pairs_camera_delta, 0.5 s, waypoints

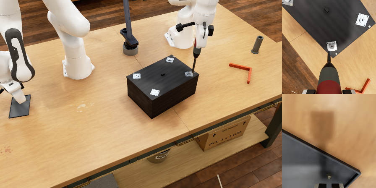R -652 18 1348, 4 67 74, -70 -51 50, 7. L 258 -235 1159, -3 70 71, 9 -70 70, 35. Camera 998, 0 -70 -71

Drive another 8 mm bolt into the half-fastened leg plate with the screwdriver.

R: position x=+0 y=+1 z=+2 rotation rx=-0.1 ry=-0.1 rz=+0.1 grip=+2 | L: position x=+0 y=-1 z=-1 grip=-35
